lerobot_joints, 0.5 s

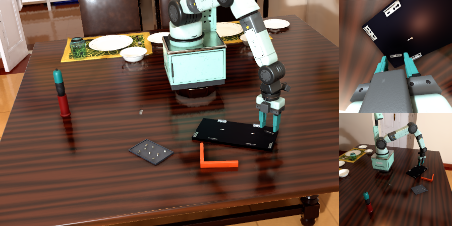R joints -21 60 7 91 -12 29 84, 473 200 43, 0 0 -100, -76 -66 0, 46. Camera 1885 -324 947, -87 9 -49, 14 99 -6
{"j1.pos": -21.3, "j2.pos": 60.1, "j3.pos": 6.7, "j4.pos": 91.0, "j5.pos": -11.9, "j6.pos": 29.4, "j7.pos": 84.0, "grip.pos": 49}

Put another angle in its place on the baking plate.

{"j1.pos": -21.7, "j2.pos": 61.0, "j3.pos": 6.2, "j4.pos": 90.6, "j5.pos": -11.3, "j6.pos": 28.9, "j7.pos": 85.2, "grip.pos": 49}
